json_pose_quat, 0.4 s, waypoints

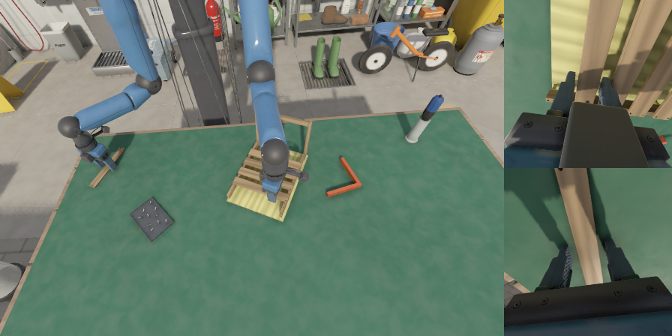R 263 -486 12, 0 1 -100, 54 84 0, 50. L 615 134 57, 0 1 -100, -78 62 0, 38. Base. Camera 1011 0 802, -57 9 -81, 25 97 -6
{"right": {"position": [0.263, -0.486, 0.012], "rotation": [0.002, -0.280, -0.960, -0.003], "gripper": 0.050}, "left": {"position": [0.615, 0.134, 0.057], "rotation": [0.001, -0.435, 0.901, 0.003], "gripper": 0.038}, "base": [0.000, 0.000, 0.000]}

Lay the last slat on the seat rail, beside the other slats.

{"right": {"rotation": [0.002, -0.279, -0.960, -0.002], "gripper": 0.010}, "left": {"rotation": [0.002, -0.428, 0.904, 0.006]}, "base": [0.000, -0.001, 0.001]}
